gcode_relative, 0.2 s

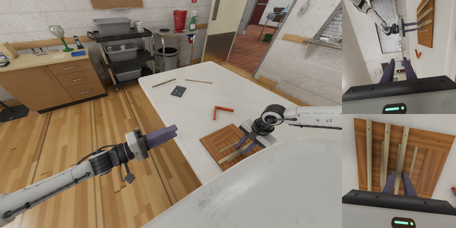R 217 -498 31, 0 0 -100, 100 -2 0, 26. L 369 -170 217, 0 -100 -1, -1 1 -100, 30. Base. Head -28 46. Camera 141 -38 586, 61 -33 -72, -47 -88 0

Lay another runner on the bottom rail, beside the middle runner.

T1 G91 G1 X-1.6 Y-11.1 Z15.6 A0.0 B0.0 C-2.2 S36.5
